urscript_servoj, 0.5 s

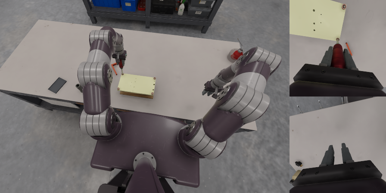R joints 27 43 36 79 0 23 -27, 426 -370 215, -1 1 -100, 0 100 1, 27. L joints 9 59 22 55 -7 45 -5, 566 289 245, -2 8 -100, 0 100 8, 34. Torso joints 897. Base. Camera 1 8 988, 39 6 -92, 16 -99 0
servoj([0.4660, 0.7444, 0.6200, 1.3774, 0.0082, 0.3979, -0.4762]) # right
rq_move(183) # right
servoj([0.1650, 1.0214, 0.3785, 0.9568, -0.1135, 0.7842, -0.0872]) # left
rq_move(163) # left
set_torso([0.897])
set_base([0.000, 0.000, 0.0000])

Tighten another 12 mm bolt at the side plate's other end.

servoj([0.4653, 0.7451, 0.6191, 1.3763, 0.0074, 0.3993, -0.4747]) # right
servoj([0.2256, 1.0558, 0.3565, 0.9277, 0.0017, 0.8101, -0.2311]) # left
rq_move(191) # left
set_base([0.000, 0.000, -0.0001])
